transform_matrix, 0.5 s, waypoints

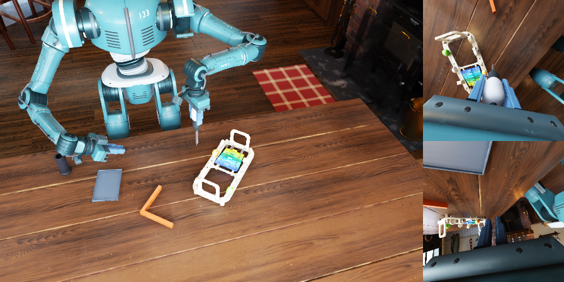R 389 -112 116, -23 78 -59, -96 -29 -1, 8. L 425 179 247, 0 0 -100, -95 -31 0, 34. Base. Camera 1309 -23 1074, -66 20 -72, 26 96 2
right matrix: 0.176 -0.956 -0.233 0.389 -0.560 -0.292 0.775 -0.112 -0.809 -0.005 -0.587 0.116; gripper: 0.008
left matrix: 0.311 -0.950 0.000 0.425 -0.950 -0.311 -0.001 0.179 0.001 0.000 -1.000 0.247; gripper: 0.034
base: 0.000 0.000 0.000

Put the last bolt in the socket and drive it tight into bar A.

right matrix: 0.538 -0.799 -0.270 0.357 -0.712 -0.602 0.362 -0.222 -0.451 -0.002 -0.892 0.177; gripper: 0.009
left matrix: 0.311 -0.950 -0.001 0.429 -0.950 -0.311 0.003 0.289 -0.003 0.000 -1.000 0.241; gripper: 0.000
